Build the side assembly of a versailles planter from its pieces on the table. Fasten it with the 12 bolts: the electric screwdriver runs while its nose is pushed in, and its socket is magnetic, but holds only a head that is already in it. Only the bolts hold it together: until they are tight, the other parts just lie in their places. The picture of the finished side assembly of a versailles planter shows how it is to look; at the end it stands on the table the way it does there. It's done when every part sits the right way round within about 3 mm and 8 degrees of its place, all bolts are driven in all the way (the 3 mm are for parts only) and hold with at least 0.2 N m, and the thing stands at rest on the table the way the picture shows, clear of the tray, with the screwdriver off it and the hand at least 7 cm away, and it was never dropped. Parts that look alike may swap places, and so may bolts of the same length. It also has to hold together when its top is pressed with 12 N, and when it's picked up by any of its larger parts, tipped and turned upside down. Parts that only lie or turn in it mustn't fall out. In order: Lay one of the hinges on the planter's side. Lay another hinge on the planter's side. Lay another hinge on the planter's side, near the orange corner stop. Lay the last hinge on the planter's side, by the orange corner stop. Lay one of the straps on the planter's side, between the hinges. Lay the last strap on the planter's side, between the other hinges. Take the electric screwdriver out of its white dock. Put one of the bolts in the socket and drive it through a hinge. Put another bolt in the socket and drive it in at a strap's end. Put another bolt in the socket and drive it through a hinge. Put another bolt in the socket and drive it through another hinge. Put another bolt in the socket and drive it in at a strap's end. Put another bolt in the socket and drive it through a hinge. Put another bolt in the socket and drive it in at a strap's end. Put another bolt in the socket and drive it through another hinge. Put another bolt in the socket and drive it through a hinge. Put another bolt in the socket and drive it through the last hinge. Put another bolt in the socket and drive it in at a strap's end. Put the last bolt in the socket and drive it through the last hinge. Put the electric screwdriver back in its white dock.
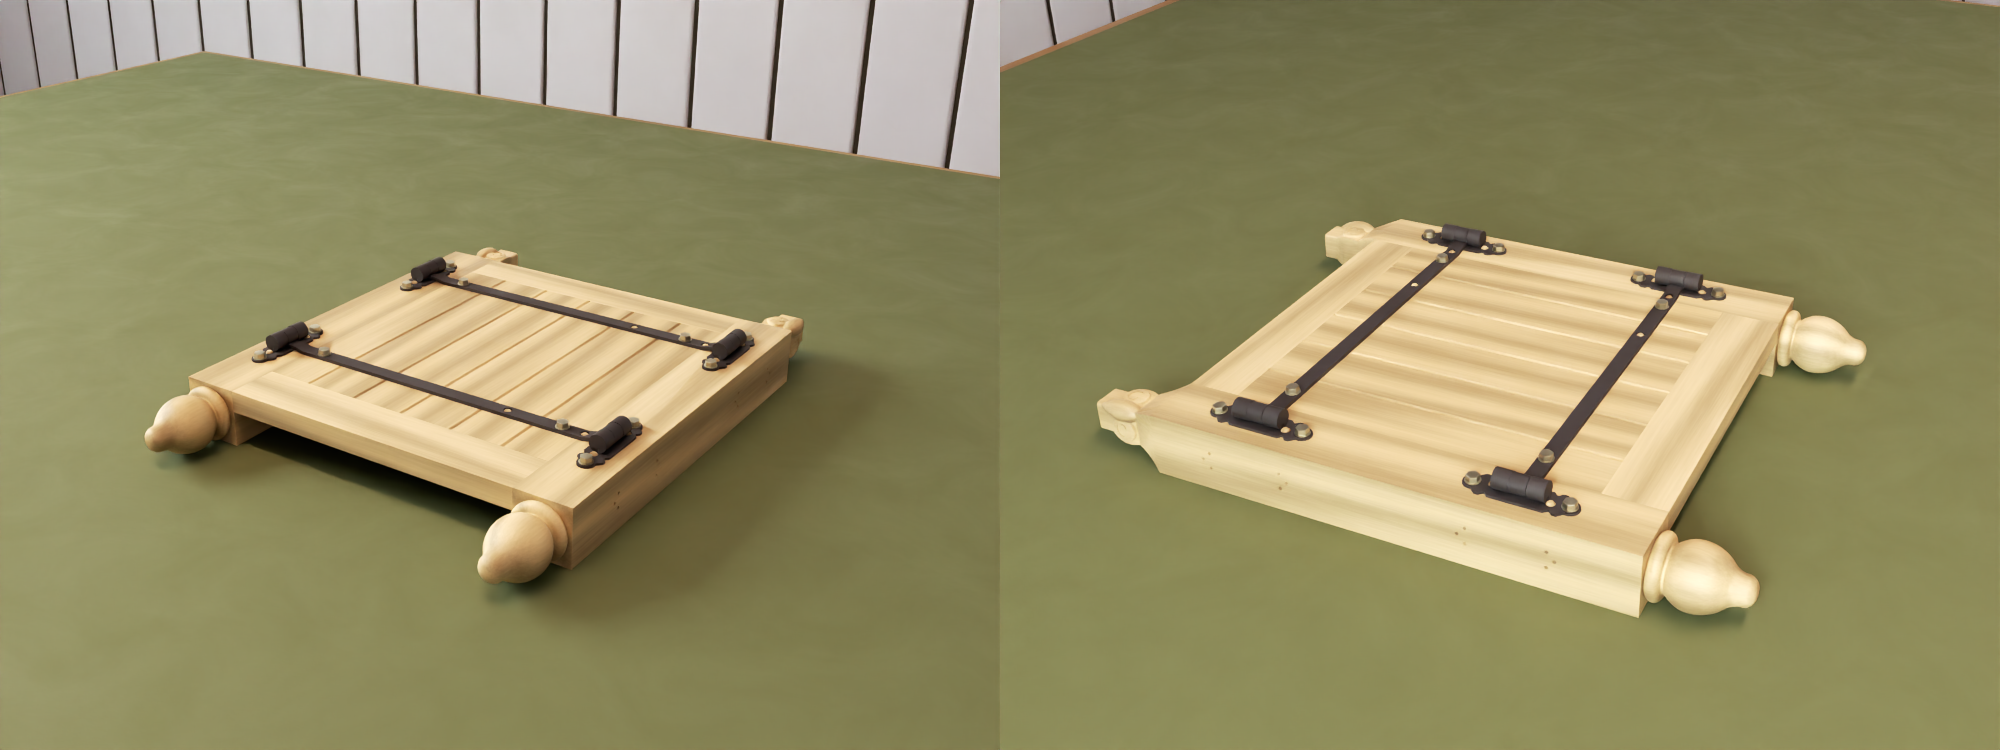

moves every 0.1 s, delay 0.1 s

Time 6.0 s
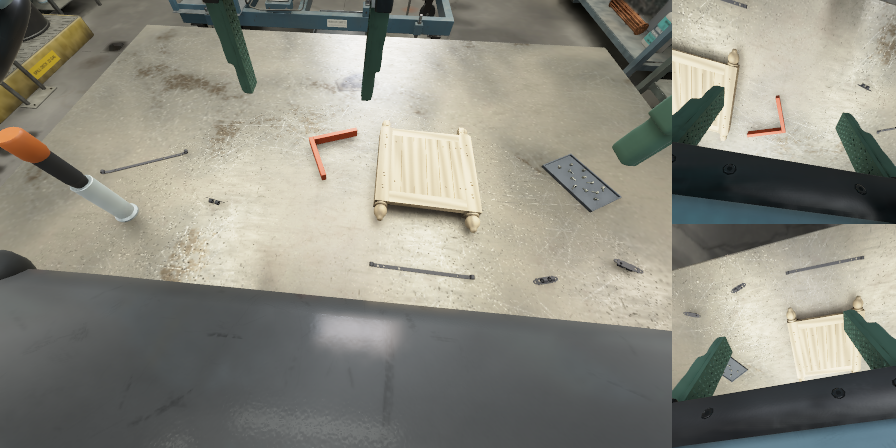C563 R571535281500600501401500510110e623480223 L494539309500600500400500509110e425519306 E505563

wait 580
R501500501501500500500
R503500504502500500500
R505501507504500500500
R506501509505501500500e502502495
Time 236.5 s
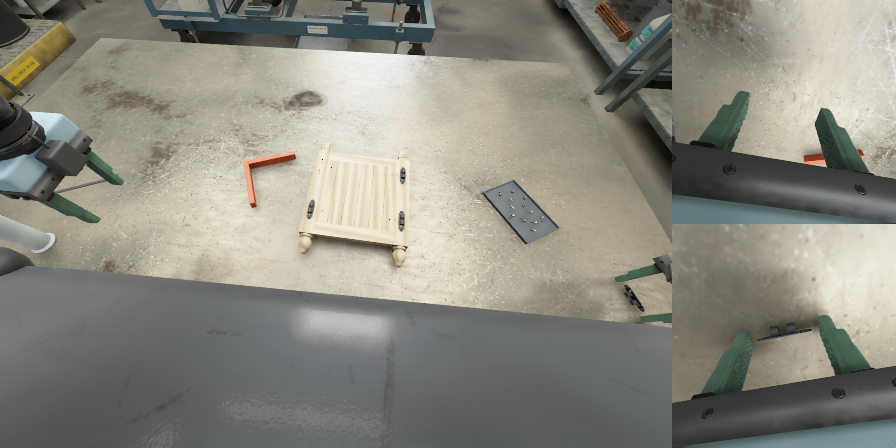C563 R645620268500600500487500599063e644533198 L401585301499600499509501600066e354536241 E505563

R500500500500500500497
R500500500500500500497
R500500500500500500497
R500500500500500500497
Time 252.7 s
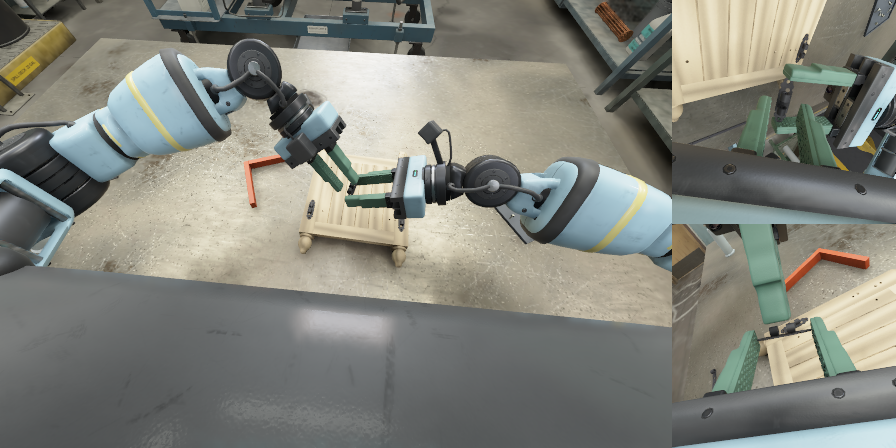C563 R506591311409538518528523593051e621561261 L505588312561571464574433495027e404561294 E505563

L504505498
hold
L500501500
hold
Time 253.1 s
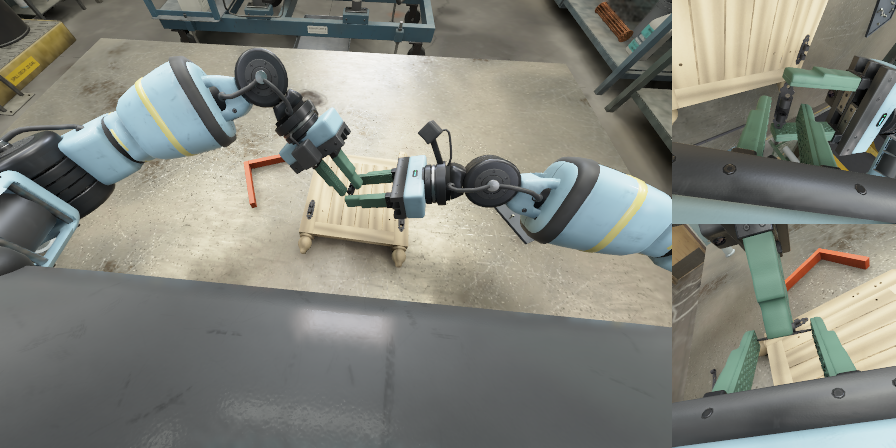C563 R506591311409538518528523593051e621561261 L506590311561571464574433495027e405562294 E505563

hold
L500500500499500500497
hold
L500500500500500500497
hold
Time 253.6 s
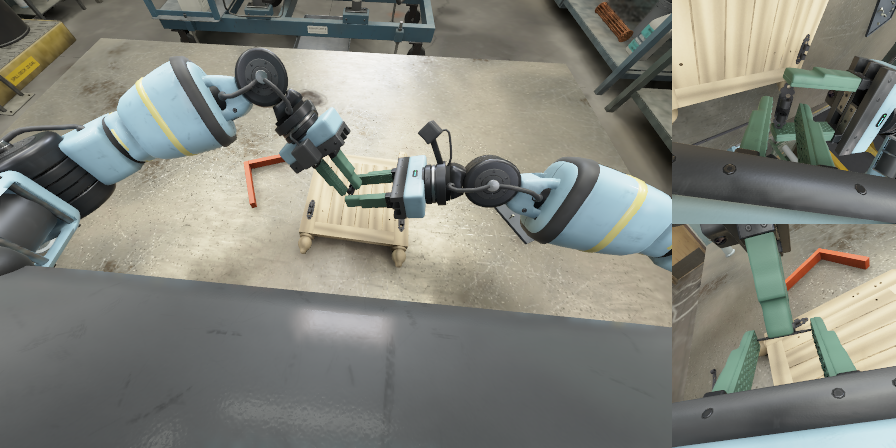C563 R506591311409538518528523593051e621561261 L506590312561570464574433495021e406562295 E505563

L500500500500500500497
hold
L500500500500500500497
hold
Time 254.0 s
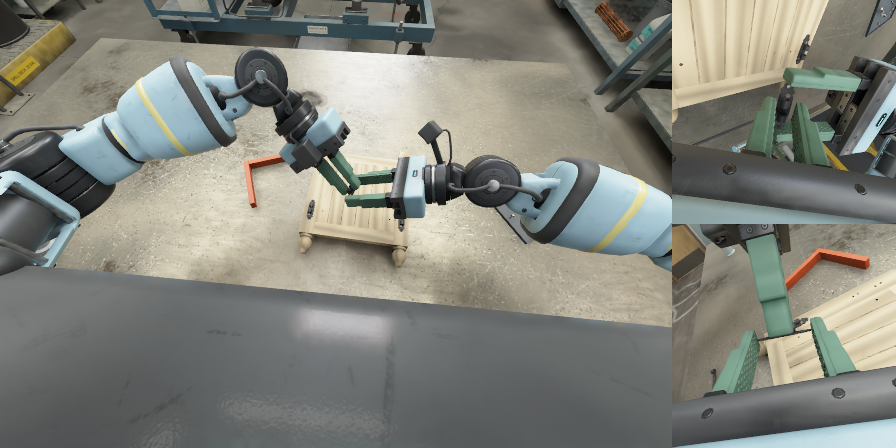C563 R506591311409538518528523593051e621561261 L506590312561570464574433495015e406562295 E505563

L500500500500500500497
hold
L500500500500500500497
hold
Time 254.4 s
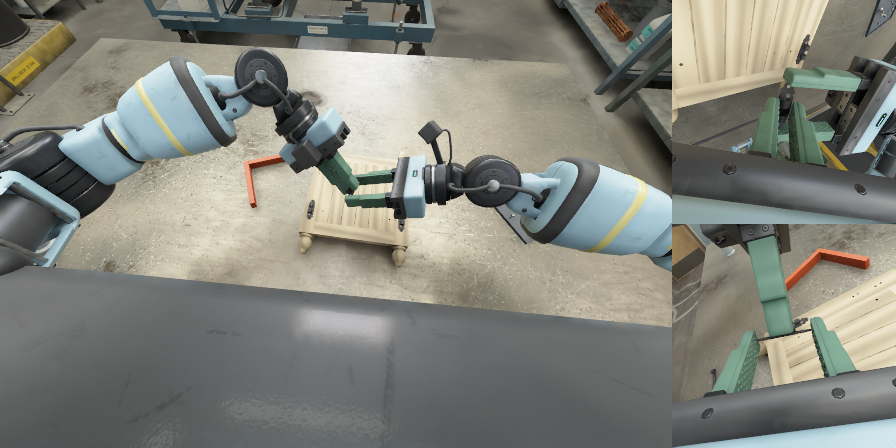C563 R506591311409538518528523593051e621561261 L506590312561570464574433495009e406562295 E505563

L500500500500500500497
hold
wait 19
R500500500500500500515
hold
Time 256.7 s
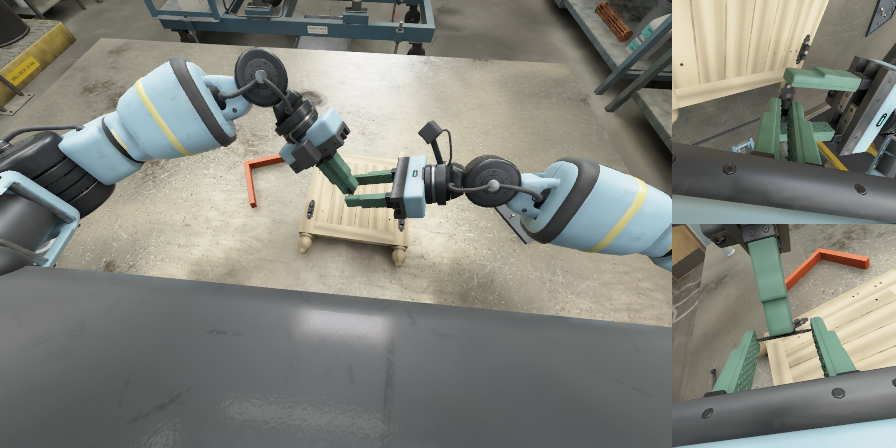C563 R506591311409538518528523593051e621561261 L506590312561570464574433495009e405562295 E505563

hold
hold
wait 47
R503499499
R507497498
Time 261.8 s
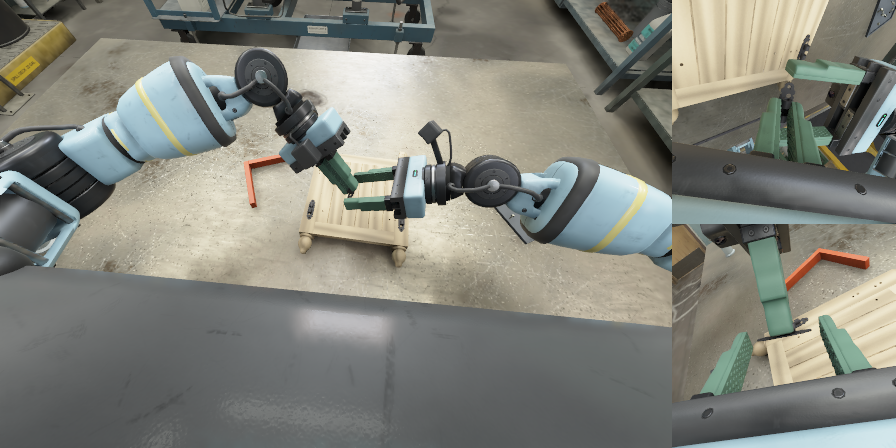C563 R506591311409538518528523593066e621561261 L506590312561570464574433495009e405562295 E505563

R513495497
R518493496500500500497
R518494491500500497500 L498503505502500503500e501492503
R515496483500499492497 L494506511504499507500
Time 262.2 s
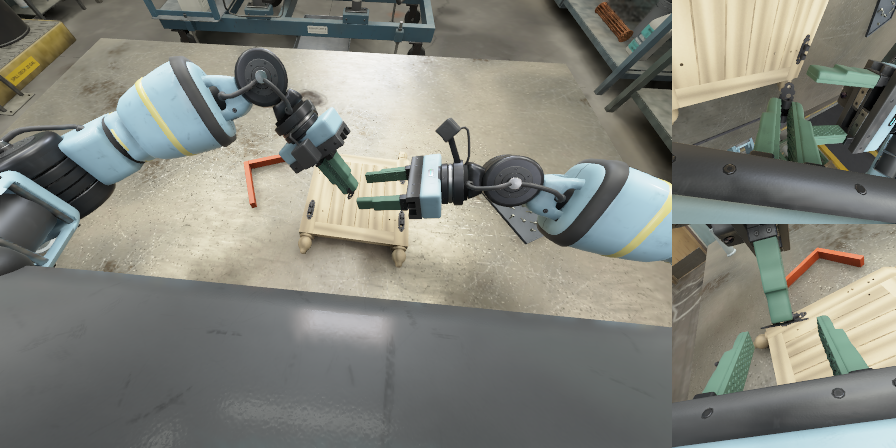C563 R512589309410539518528523593063e625561257 L506590312561571464575434495009e405562294 E505563

R507503476500498486500 L490510520507499513500
R498511470500497480497 L486515528510499518500
R490516465500496475500 L483518536512498522500
R485519462499495471497 L480520541513498525500
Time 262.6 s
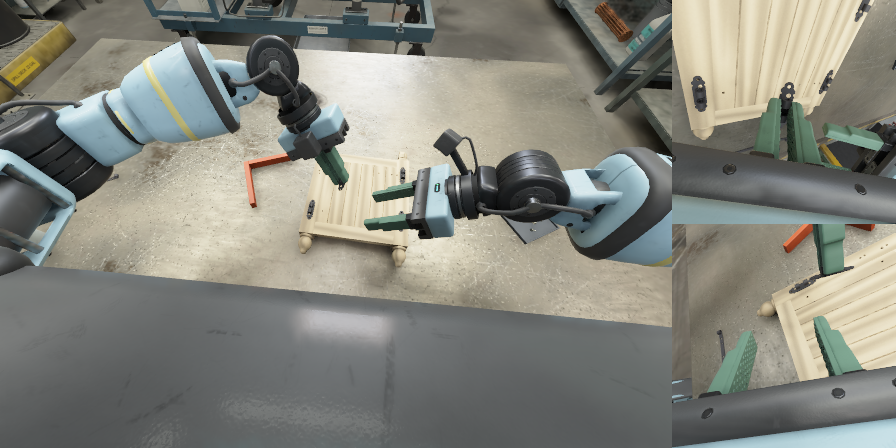C563 R514591297421560515530515594057e628551257 L501596322544586475587452489009e409555298 E505563

R483521461499495470500e462486545 L479521541514498525500
R483521461499494470497 L480520538513498523500
R486519460498493470500 L484516530511499518500
R488517460497493470497 L488512522508499513500
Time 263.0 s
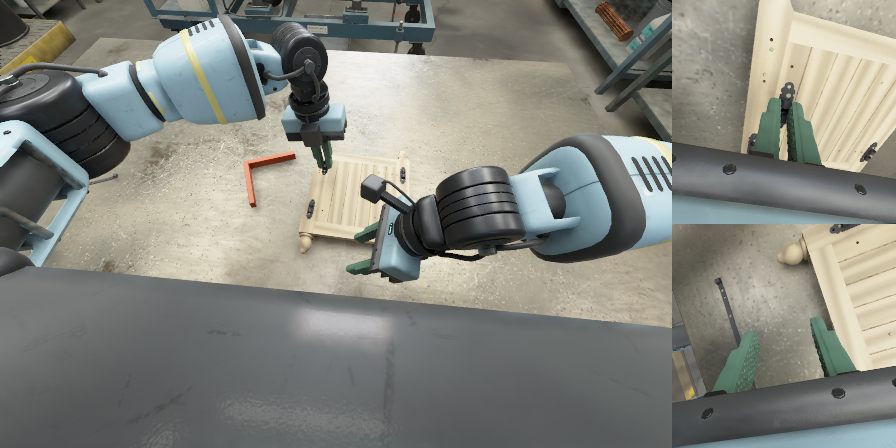C563 R507600280454588509525503597051e612544275 L492603339511599493598488486009e419547302 E505563

R489516463497494472500e426486536 L492509512505499508500
R489515467496494475497 L496505505
R490513475497495481500 L498502501
R493511483498497487497 L500502499
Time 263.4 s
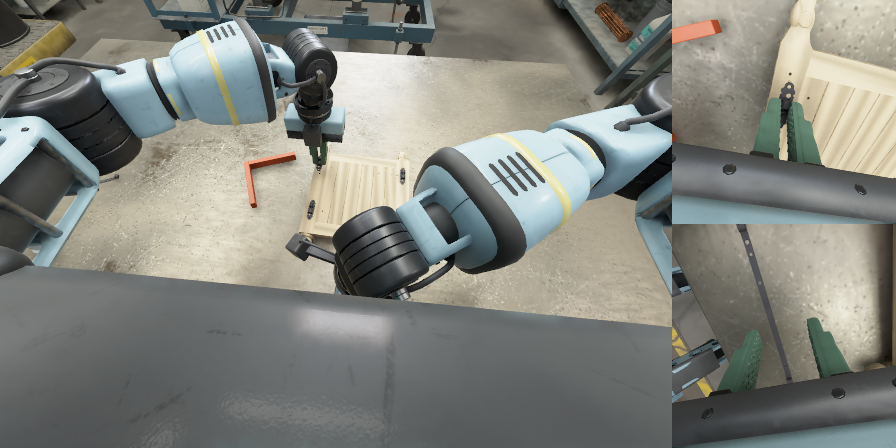C563 R502607265491600502516500599045e581540291 L489607344501600499599498487009e424546303 E505563

R497508491498498493500
R499505497499499498497
R500503499
R500501499500500500497
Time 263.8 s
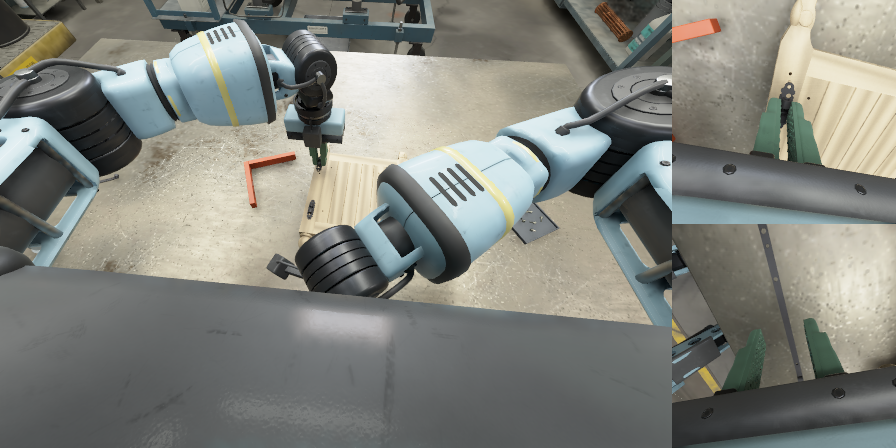C563 R501610262501600500514500599039e570541293 L489607343501600499599498487009e423547303 E505563

hold
R500500500500500500497
hold
R500500501500500500497
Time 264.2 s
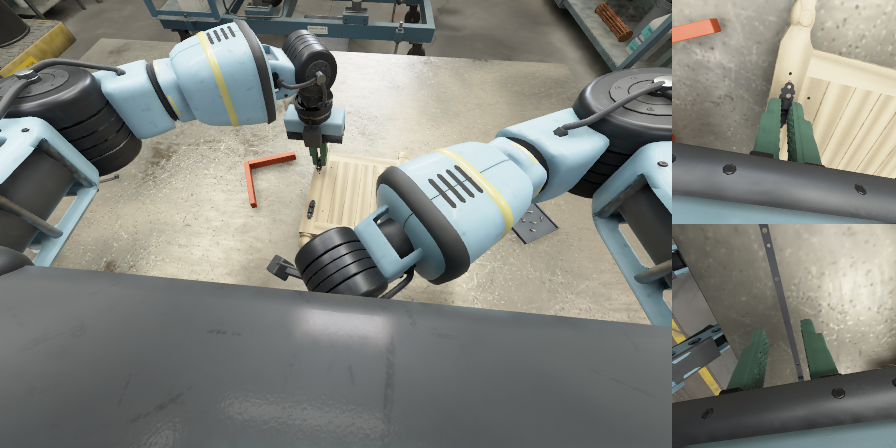C563 R501610261501600500514500599033e570541293 L489607343502600499599498487009e423547303 E505563

hold
R500500500500500500497
hold
R500500500500500501497
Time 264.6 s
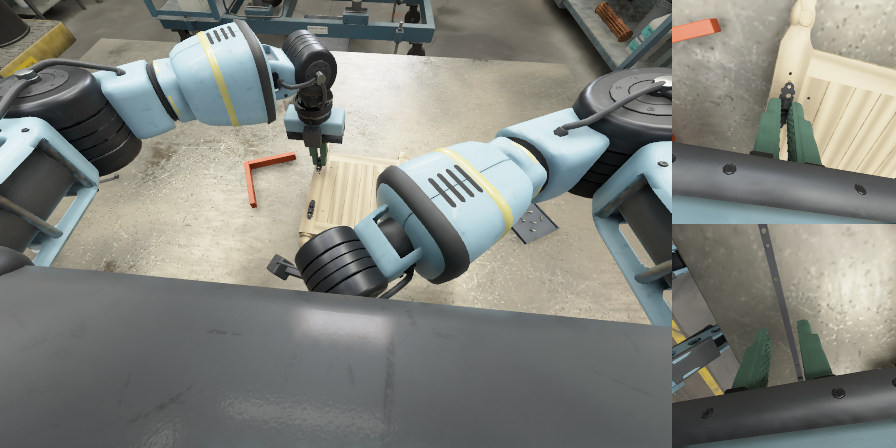C563 R501610261501600500514500599027e570541293 L489607343502600499599498487009e423547303 E505563

hold
hold
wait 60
L500503502
L501506503
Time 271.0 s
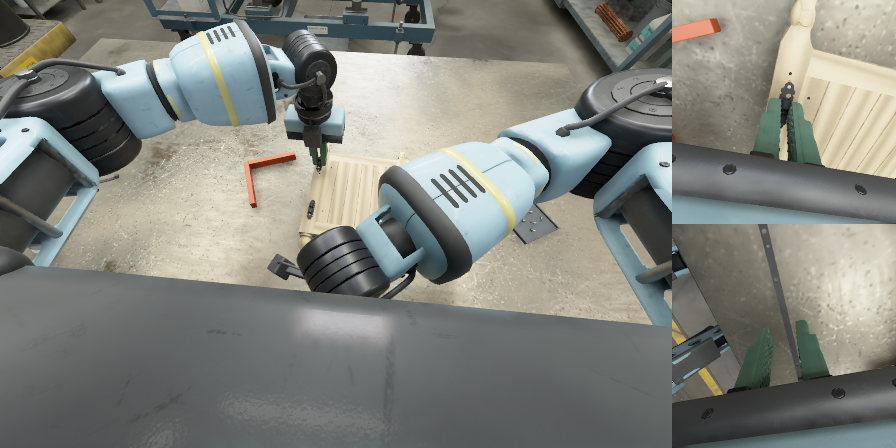C563 R501610261500600500514500599024e570542293 L489607343502600499599498487009e423547303 E505563

L502508503500501499500
L502508503
L501506502
L500504501
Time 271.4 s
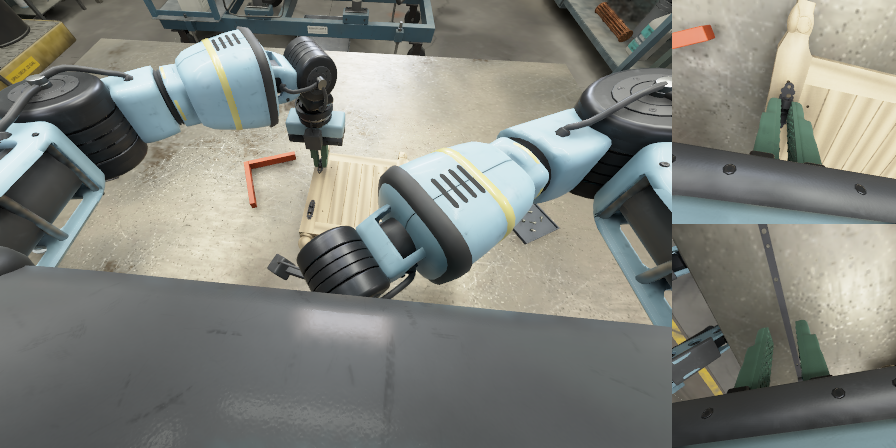C563 R501610261500600500514500599024e570542293 L490611345502600499599497486009e424548303 E505563

L500503500
L500502500
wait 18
L499501500
hold
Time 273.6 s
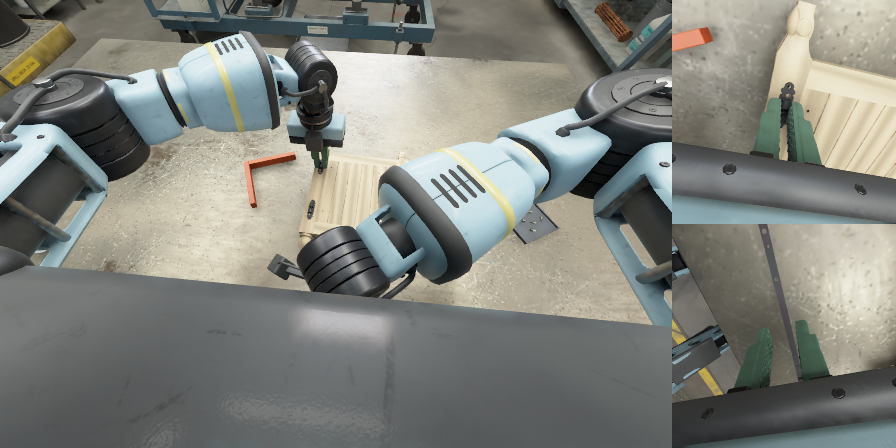C563 R501610261500600500514500599024e570542293 L490612345502600499599498486009e425549303 E505563

L499501500
hold
hold
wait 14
L500500500500500500511
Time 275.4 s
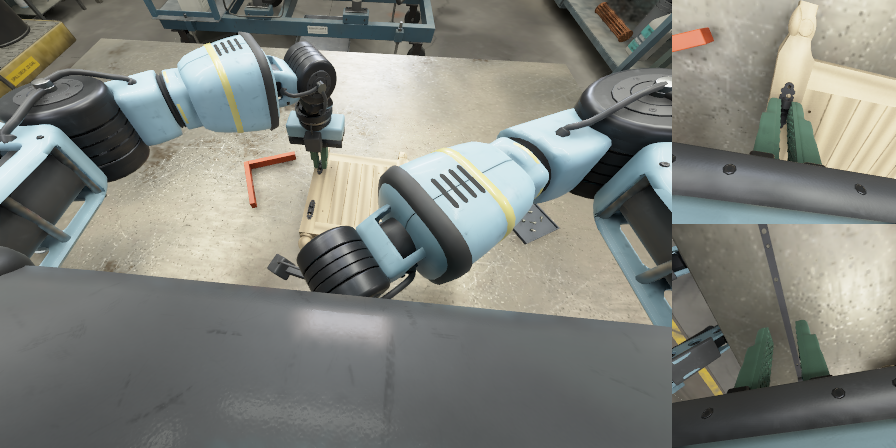C563 R501610261500600500514500599024e570542293 L490612345502600499599497486009e424549303 E505563

hold
hold
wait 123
R500502500
R501507500
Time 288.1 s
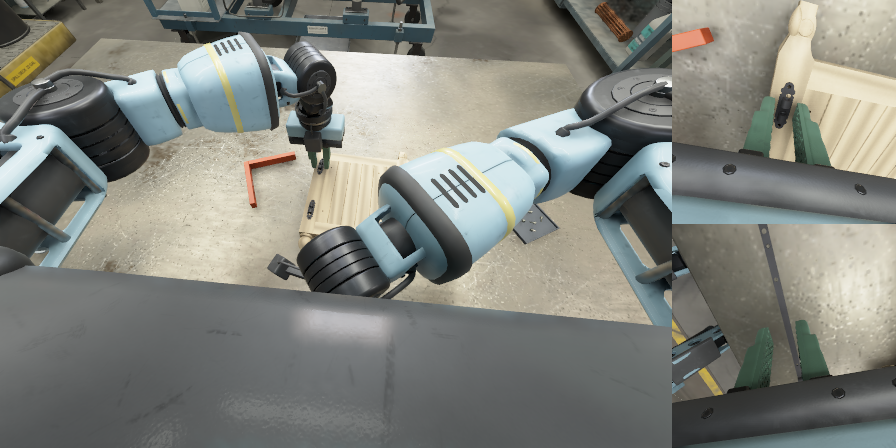C563 R501610261500600500514500599024e570542293 L490612345502600499599497486020e424549303 E505563

R501512501
R501516500
R500517500
R500514500
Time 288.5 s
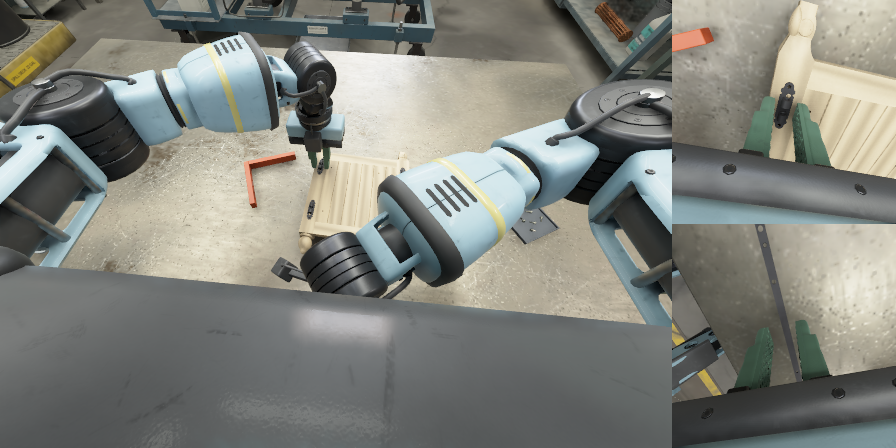C563 R501615262500600500514500599024e570545292 L490612345502600499599497486020e424549303 E505563

R500510500
R500508500
R500505501
hold
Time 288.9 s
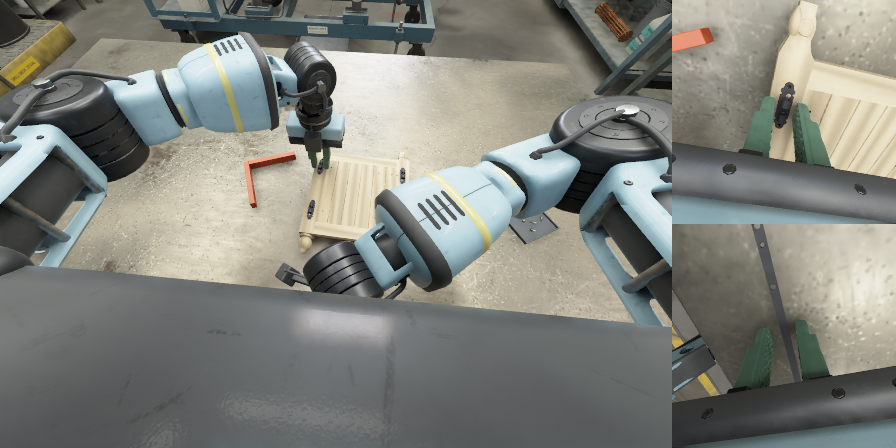C563 R501620262500600500514500599024e570548292 L490612345502600499599497486020e424549303 E505563

hold
R500501501500500500497
hold
R500501500500500500497
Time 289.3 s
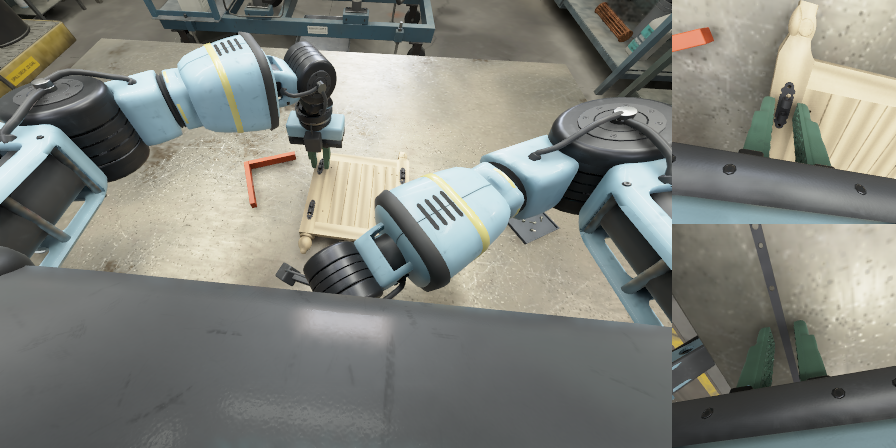C563 R501621262500600500514500599021e570548292 L490612345502600499599497486020e424549303 E505563

hold
R500501500500500500497
hold
R500501500500500500497
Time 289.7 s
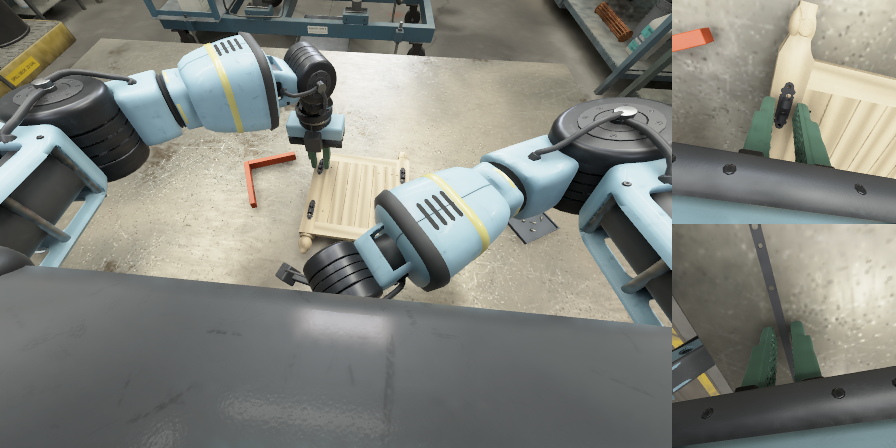C563 R501621262500600500514500599015e570548292 L490612345502600499599497486020e424549303 E505563

hold
R500501500500500500497
hold
R500501500500500500497
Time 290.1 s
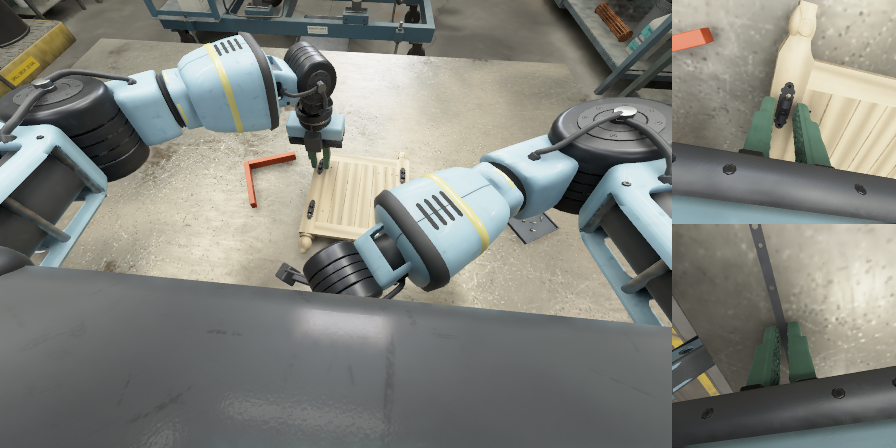C563 R501621262500600500514500599010e570548292 L490612345502600499599497486020e424549303 E505563

hold
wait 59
R501497500 L500497500
R501492500 L499492500
R501484500e501486502 L496487499
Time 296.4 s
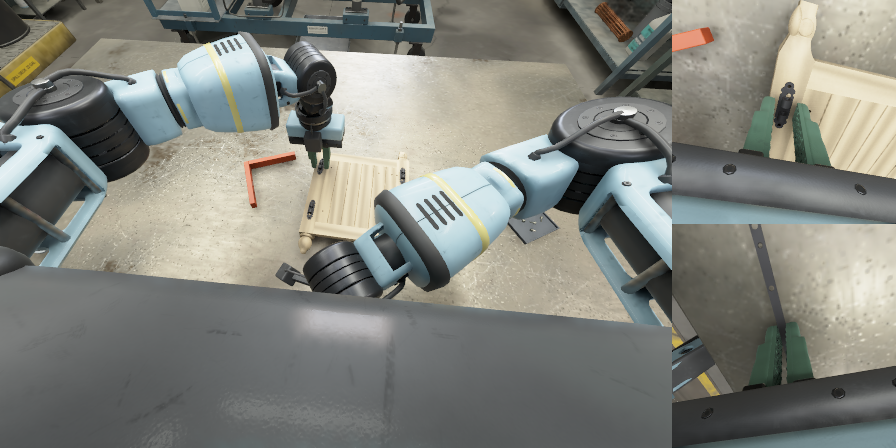C563 R502620262500600500514500599007e570548292 L490612345502600499599497486020e424549303 E505563

R500477500 L493483497
R501472501500502500500 L484479494
R503471503500505500500 L474478492
R503476508500511500500 L464480490
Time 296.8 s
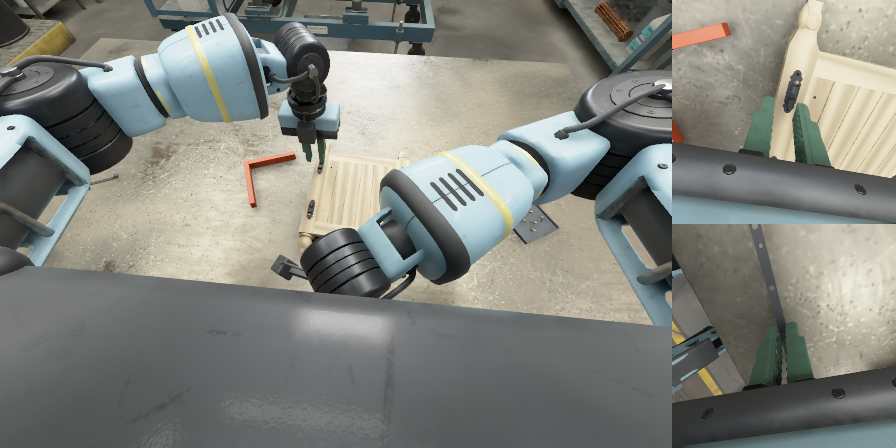C563 R502610262500600500515500599007e571541292 L486604343502600499599497486020e419545302 E505563

R504483515500517500500 L457482487500500501500
R505491521500523500500 L456484485
R506496524500528500500 L457486484500500501500
R508500526500530500500e515498497 L457489484
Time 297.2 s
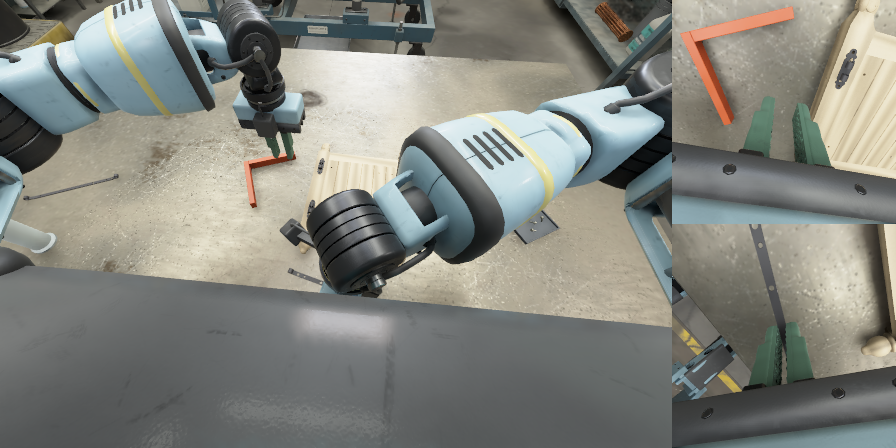C563 R504602268500600500539500592007e576537292 L468596338502600500599498486020e402541297 E505563

R509501527500531499500 L455490483500500501500e462491478
R510500527500531499500 L456489484500500502500
R511500527500531500500 L457488485
R510501527500531500500 L462490487
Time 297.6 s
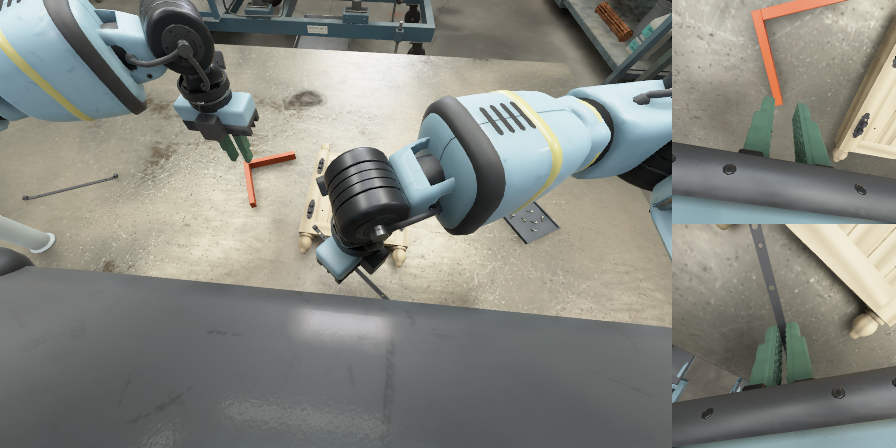C563 R507602279501600500577500564007e583536290 L449590330500600501599500486020e385538287 E505563

R509501528500531500500 L466492489
R509501527501531500500 L475493491499500501500
R508500526501531500500 L484494494
R508500526500531500500e506498498 L493496497
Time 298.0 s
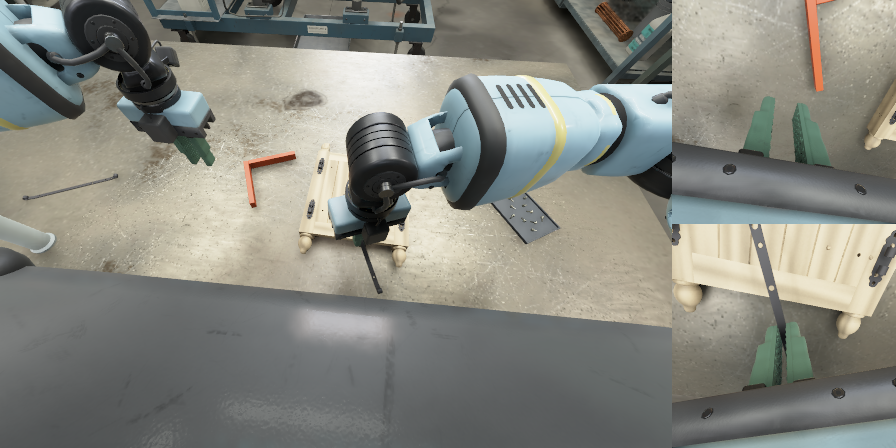C563 R511602291500600500598500521007e588538289 L434587325500600500599500486020e374536277 E505563

R509500525500531500500
R510500526501531500500
R510500527500531500500
R509500528500531500500
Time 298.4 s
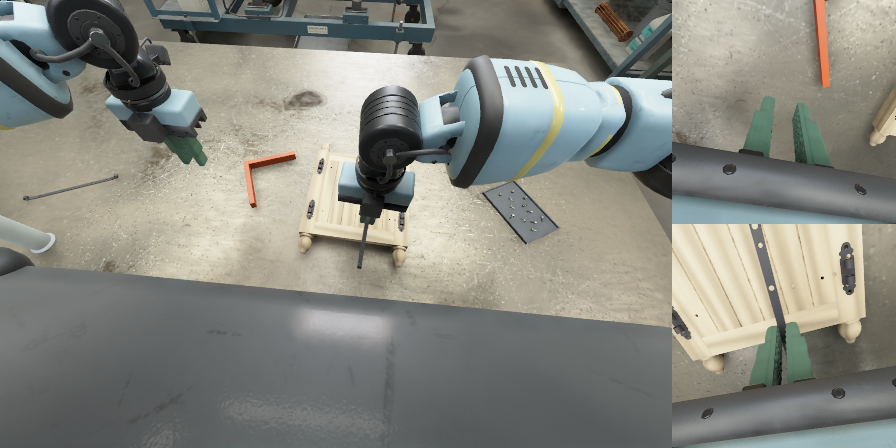C563 R515603303500600500596500473007e590538288 L432586324499600500599501486020e373536276 E505563

R508500528501531500500 L499500500
R509499528501531500500
R510500527500531500500 L500500500
R510501526500531500500e498498500
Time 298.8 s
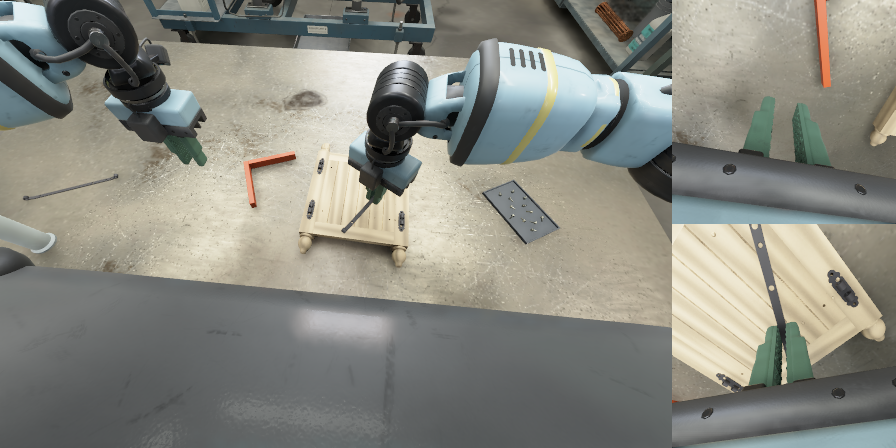C563 R519602316500600500573500432007e591539288 L432586324499600500599501486020e373536276 E505563

R510501526501531500500
R510501527501531500500
R509502527500531500500
R508500526500529500500
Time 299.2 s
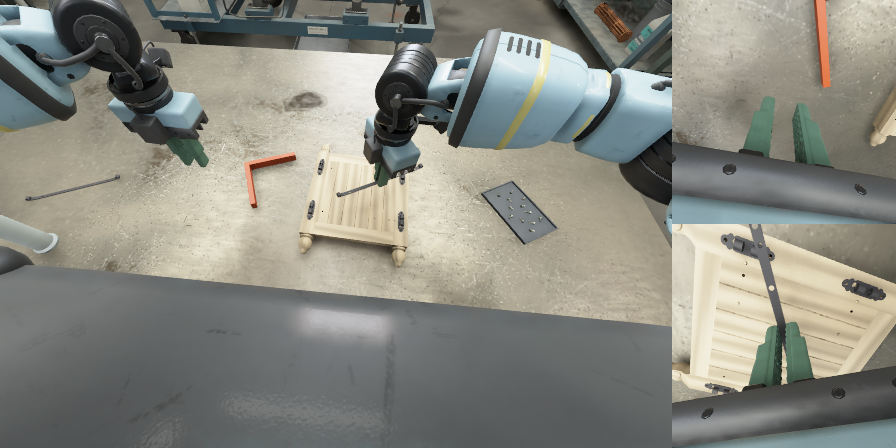C563 R525605332500600500533500406007e592541292 L435588328499600500599501486020e375537280 E505563

R508500522500527500500
R506502517501522500500
R504504511501515500500
R502504506500508500500
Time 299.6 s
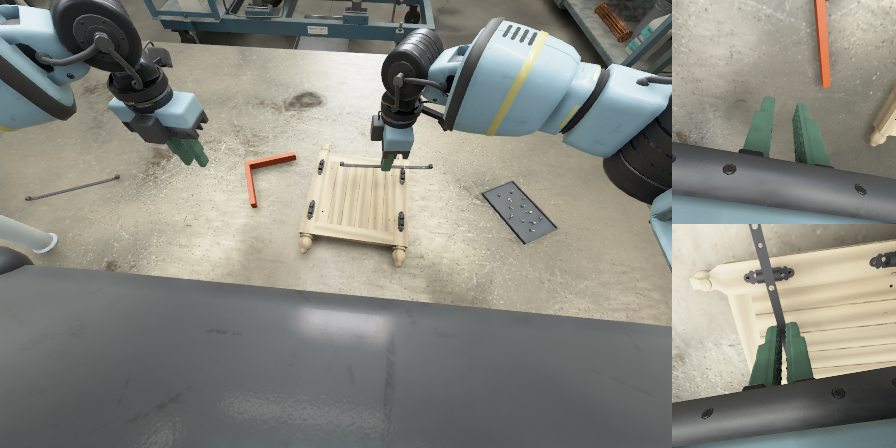C563 R529605342500600500493500400007e589542293 L435588328499600500599501486020e375537280 E505563

R501503503500503500500
R500502501501501500500
hold
R501500499500500500500
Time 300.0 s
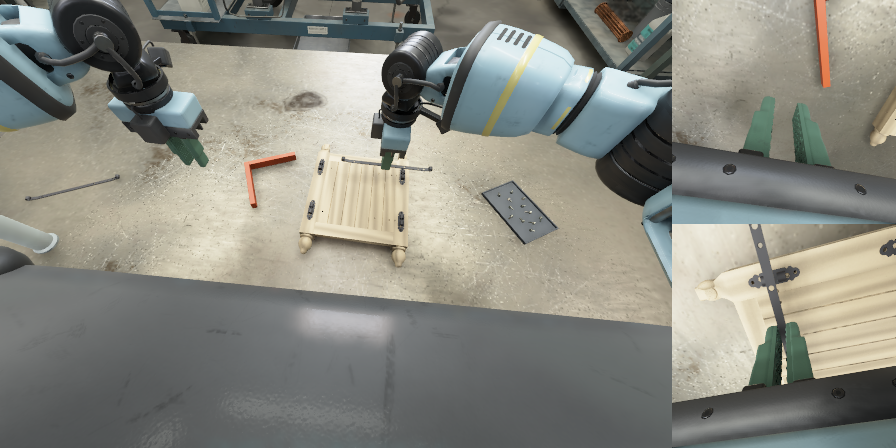C563 R529607344500600501485501401007e588543293 L435588328499600500599501486020e375537280 E505563

hold
R500500500
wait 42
R499500500
R495501501
